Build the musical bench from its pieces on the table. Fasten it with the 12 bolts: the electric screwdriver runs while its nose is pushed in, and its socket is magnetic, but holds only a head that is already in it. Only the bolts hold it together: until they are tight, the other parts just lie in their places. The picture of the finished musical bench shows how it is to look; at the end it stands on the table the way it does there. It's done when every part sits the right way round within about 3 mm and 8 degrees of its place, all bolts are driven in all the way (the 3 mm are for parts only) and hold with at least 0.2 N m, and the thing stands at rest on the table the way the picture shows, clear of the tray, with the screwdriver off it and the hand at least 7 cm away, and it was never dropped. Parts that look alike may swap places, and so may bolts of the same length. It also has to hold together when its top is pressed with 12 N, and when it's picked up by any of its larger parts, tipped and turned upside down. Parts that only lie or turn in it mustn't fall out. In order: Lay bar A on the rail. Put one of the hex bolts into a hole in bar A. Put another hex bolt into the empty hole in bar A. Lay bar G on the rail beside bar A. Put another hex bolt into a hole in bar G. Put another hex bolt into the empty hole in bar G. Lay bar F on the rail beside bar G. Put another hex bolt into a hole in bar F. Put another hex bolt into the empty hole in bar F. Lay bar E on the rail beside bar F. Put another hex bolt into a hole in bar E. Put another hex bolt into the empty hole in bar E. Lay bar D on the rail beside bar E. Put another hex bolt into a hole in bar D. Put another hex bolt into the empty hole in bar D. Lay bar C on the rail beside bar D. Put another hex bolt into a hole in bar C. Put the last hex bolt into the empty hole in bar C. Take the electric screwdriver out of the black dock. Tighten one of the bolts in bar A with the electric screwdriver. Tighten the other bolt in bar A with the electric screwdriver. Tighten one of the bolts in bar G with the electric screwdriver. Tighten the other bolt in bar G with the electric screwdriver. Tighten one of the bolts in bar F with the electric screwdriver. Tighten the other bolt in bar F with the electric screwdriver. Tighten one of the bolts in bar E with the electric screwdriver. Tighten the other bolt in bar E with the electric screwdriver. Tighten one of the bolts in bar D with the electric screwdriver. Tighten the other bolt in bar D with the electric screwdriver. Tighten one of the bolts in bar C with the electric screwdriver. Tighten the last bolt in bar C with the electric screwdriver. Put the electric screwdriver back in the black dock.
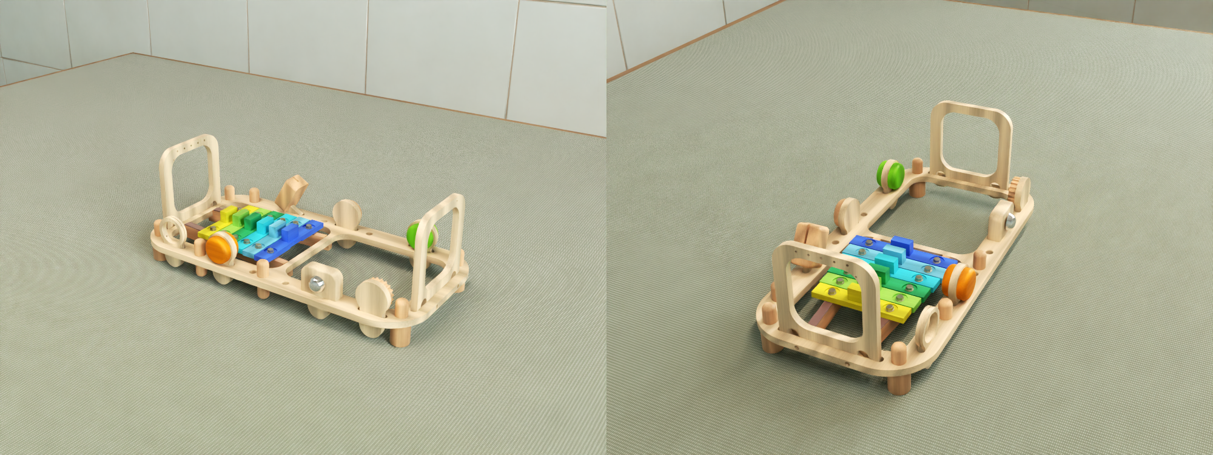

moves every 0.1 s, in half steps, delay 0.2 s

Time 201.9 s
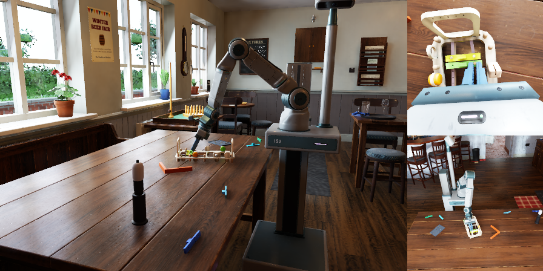C510 R486597659455589503507500600006e543463637

R500502500500500500505
R500500500500500500496
hold
R500500500500500500496
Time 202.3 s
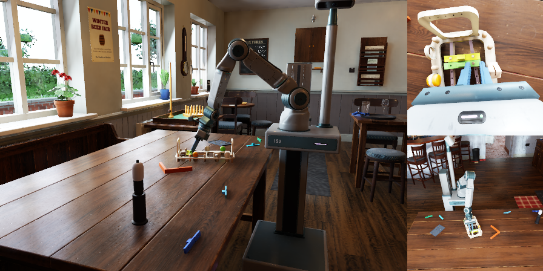C510 R485598659455589503507500600013e543464636

hold
R500498500
R502484501500498500500
R506466502500496500500
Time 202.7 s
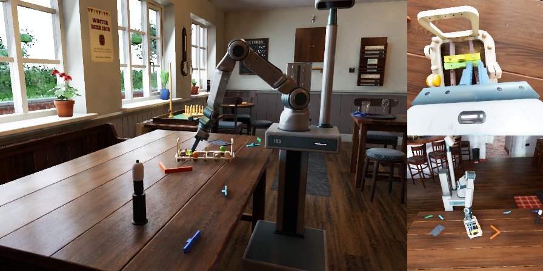C510 R485598659455589503507499600012e543464636

R516452515500484500500
R524446526499472497503
R528450534500466496500
R523464539500468494496
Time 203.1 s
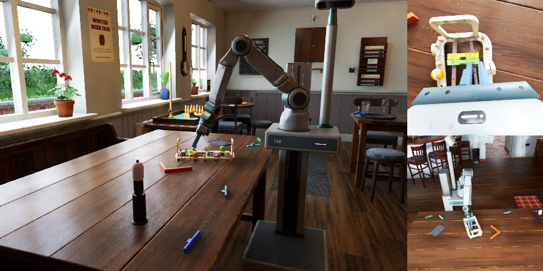C510 R488589662455589498495500600015e550456647

R519480540500472494500
R519488540500474494500
R522490537503472493500
R527488547504464489500
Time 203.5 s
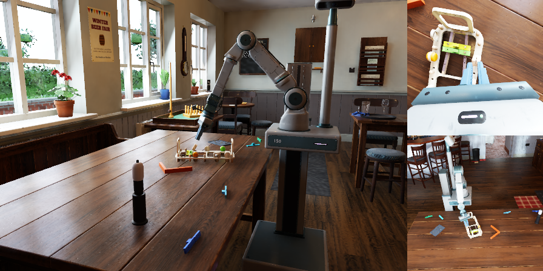C510 R492584669459591491477500597011e557452661

R530484565507452481500
R536486574513442477505
R537490572517440479503
R535496569518440481500
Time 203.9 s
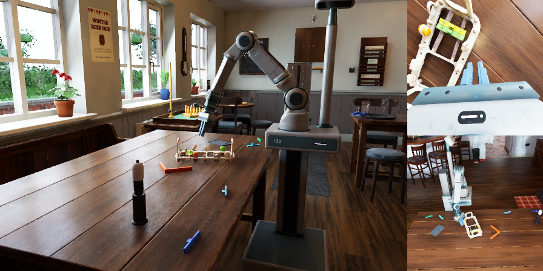C510 R498581681473595484449499586011e556452659

R532498566520440482500
R529498565522440483500
R527498564523440485500
R525500563523440490500
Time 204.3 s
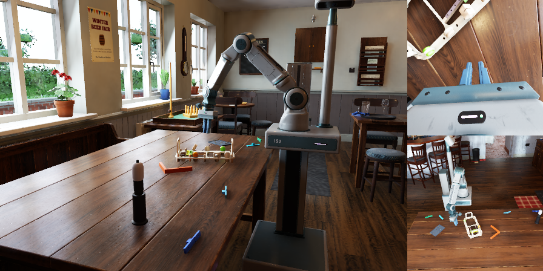C510 R506579695492599490417499555014e553454660

R524502561524440494500
R528502560523440496500
R531502564522440498500
R534504567521440502500
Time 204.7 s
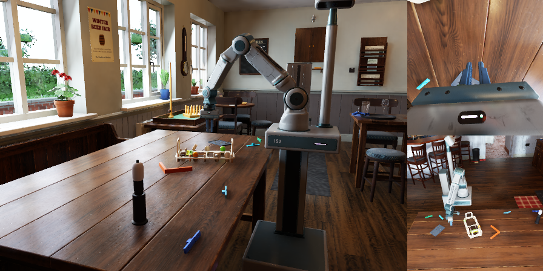C510 R511580709500600506401499513014e552456660

R532506568520438503500
R532510568519438505500
R532516568519438507500
R532532568514440508500
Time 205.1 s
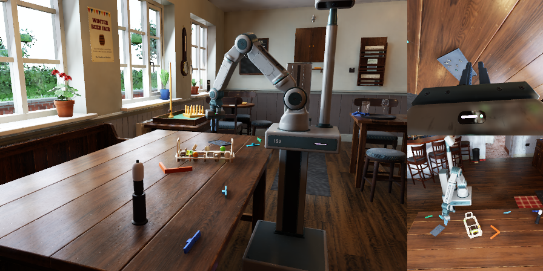C510 R518581723493598520405500468014e557453667

R529548565510442508500
R519558550506452507500
R509558531502464505500
R503548514501476503500
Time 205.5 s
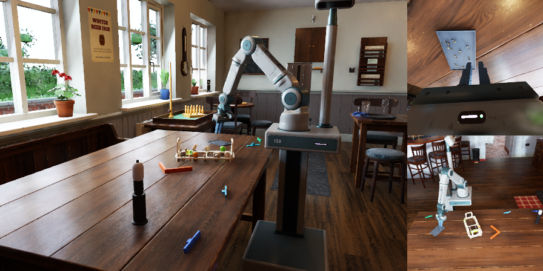C510 R524589737478595522428500431014e567455687

R502534505500486500500
R502518501500494500500
hold
hold
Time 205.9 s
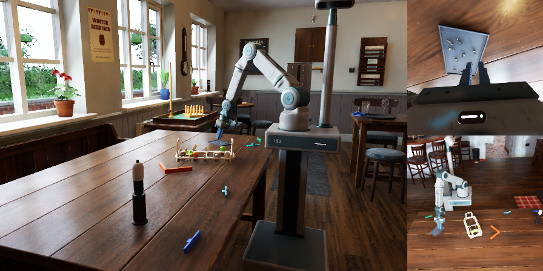C510 R524598740474595519440499420014e572463701

R500500500500500500500
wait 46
R501500498501500503500
R501502496504498506500
R503504497510496513500
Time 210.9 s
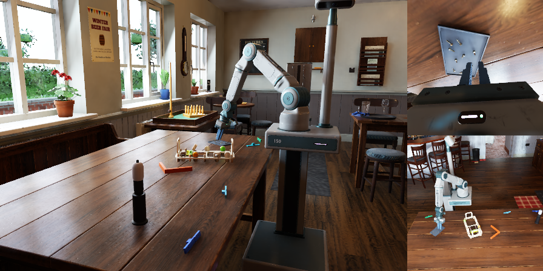C510 R524598740473594519440499420014e572463702

R505506498515496521500
R506508496520496527500
R506508496522494532500e517522532
R505506498522494532500
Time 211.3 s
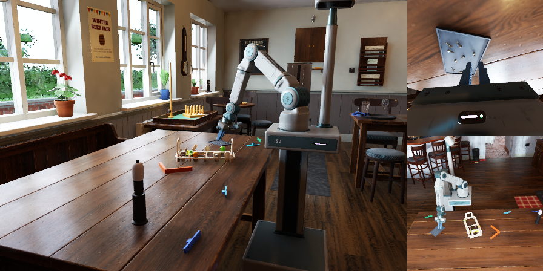C510 R525599739460587528442499418014e576465706

R506506496520494531500
R504506495519494529500
R503506497515496523500
R501504498511498517500
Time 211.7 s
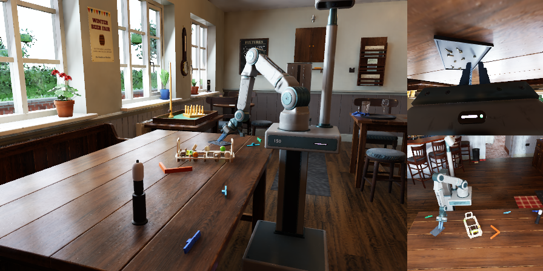C510 R526600739442573537446499416014e578469711

R503502499506498511500
R502502501504498506500
R502506501
R500506500
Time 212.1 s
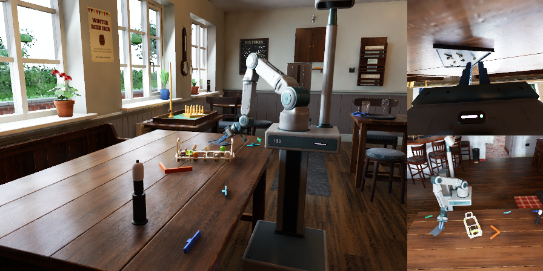C510 R526601738434563540447499415014e579476717

R500506500
R499506502
R499508502
R500508500
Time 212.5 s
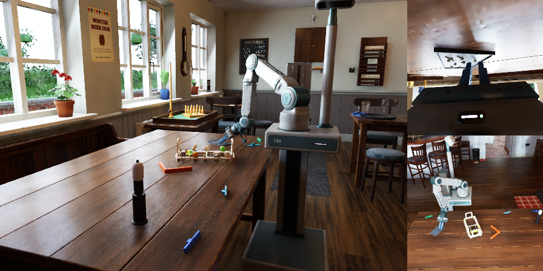C510 R527602738434563541447500415014e579478718

R501508498
hold
hold
R500504500500500500496
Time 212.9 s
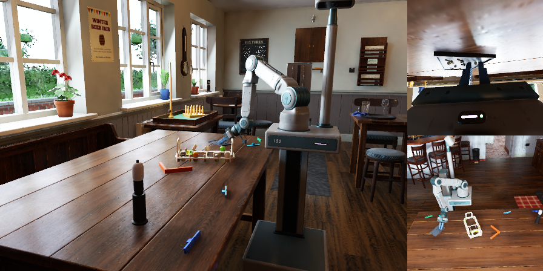C510 R526603739434563541448500415014e578479718

hold
R501504498500500500497
hold
hold
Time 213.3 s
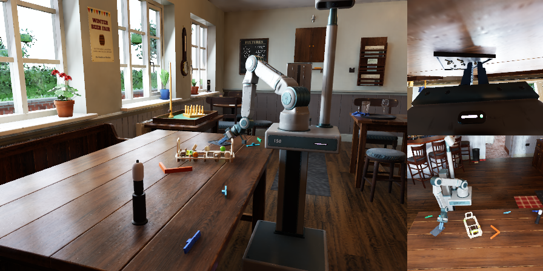C510 R526603739433562541448500415006e578480718

hold
R502504501498500499497
hold
hold
hold
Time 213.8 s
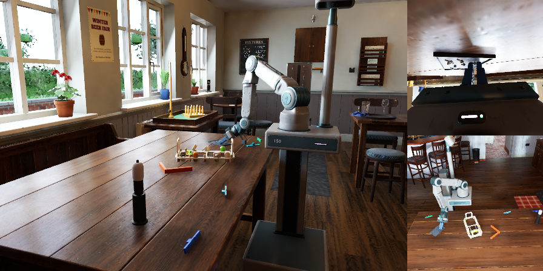C510 R526603739433562541448499415006e579480719

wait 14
R501496498498500495500e506488496
R501482498497500492500
R498466493488500480500
R496458481476500463500
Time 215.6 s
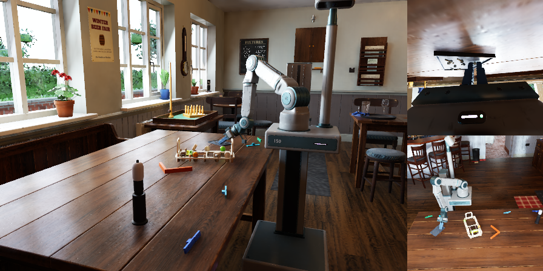C510 R526602738435564540448499415006e580477717

R486456469468502449500
R475460460466502444500
R466464448466502444500
R465466440465506446500
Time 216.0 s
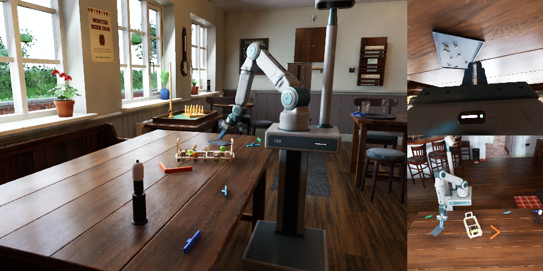C510 R524594733460588524447499415006e576459700

R466470431467518453500
R467476429468536460500
R468484428476550474500
R467488429488558487500
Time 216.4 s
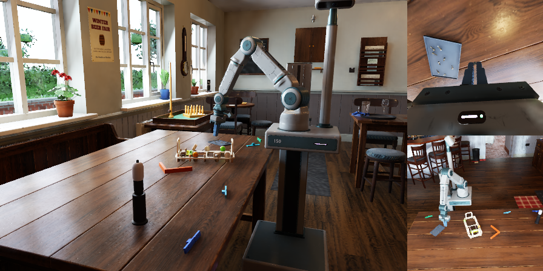C510 R518588719494600503436499424006e564457685

R470490428496562494500
R472490429499564497500
R475492432500566500500
R475494437500564500500
